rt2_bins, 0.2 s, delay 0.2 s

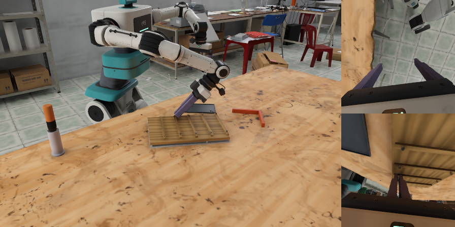R 428 -286 48, -60 -30 -74, 43 -90 2, 6. L 376 299 62, 0 1 -100, -97 23 0, 116. Base. Camera 751 -1279 580, -30 84 -45, 94 34 0

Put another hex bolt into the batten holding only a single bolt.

0 128 128 126 128 128 128 255 128 128 128 128 128 128 24 128 128 128
